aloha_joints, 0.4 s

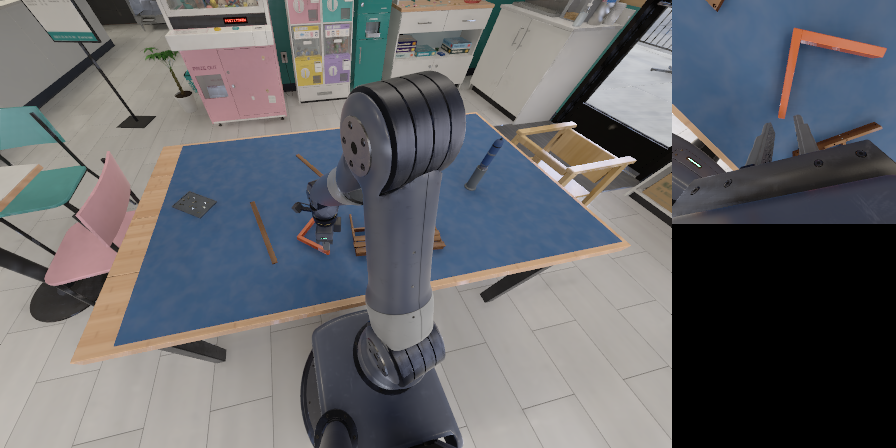R joints -14 28 109 0 42 -61, 401 87 71, 0 0 -100, 97 -25 0, 30. Torso joints 430. Base. Camera 13 138 687, 59 -12 -80, -20 -98 0
[-0.251, 0.485, 1.909, -0.001, 0.740, -1.067, 0.27, 0.430, 0.000, 0.000, 0.000]

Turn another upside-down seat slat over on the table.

[-0.464, 0.560, 1.807, 0.014, 0.765, -0.330, 0.27, 0.430, 0.000, 0.000, 0.000]
